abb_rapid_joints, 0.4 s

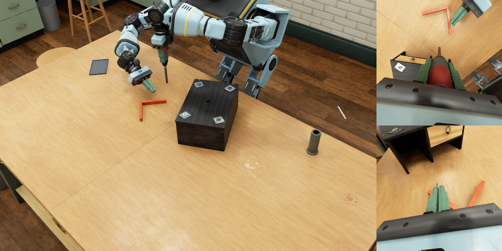R joints 91 43 -74 93 -57 47 -73, 532 -68 78, 0 89 -46, 99 5 9, 2. L joints 142 14 -89 80 -71 100 2, 523 40 302, 0 1 -100, -90 -43 0, 36. Torso joints 359. Base. Camera 1449 1183 1210, -50 -55 -67, -70 71 -6
T_ROB_R: MoveAbsJ [90.6,42.9,-73.8,92.7,-56.5,47.4,-73.1], vmax, fine, tool0;
T_ROB_R: g_MoveTo 1.6;
T_ROB_L: MoveAbsJ [141.8,14.2,-89.3,79.5,-70.5,99.6,2.3], vmax, fine, tool0;
T_ROB_L: g_MoveTo 35.9;
Set_torso [359.2];
Set_base [0.0,0.0,0.0];

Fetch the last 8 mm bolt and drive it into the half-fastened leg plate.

T_ROB_R: MoveAbsJ [86.6,34.6,-70.5,92.4,-53.1,39.9,-70.7], vmax, fine, tool0;
T_ROB_R: g_MoveTo 0.0;
T_ROB_L: MoveAbsJ [141.9,14.2,-89.3,79.5,-70.4,99.6,2.4], vmax, fine, tool0;
T_ROB_L: g_MoveTo 0.9;
